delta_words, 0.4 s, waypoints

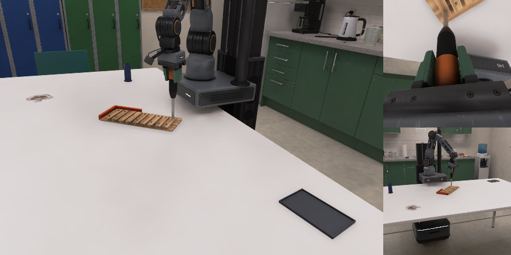R -61 281 1089, 9 99 12, -80 0 59, 33. Base. Camera 469, 1 41 91, 100 -3 0

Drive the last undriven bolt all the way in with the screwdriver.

R left 1 up 1 away 1 tipaway 0 close 33 B500500500
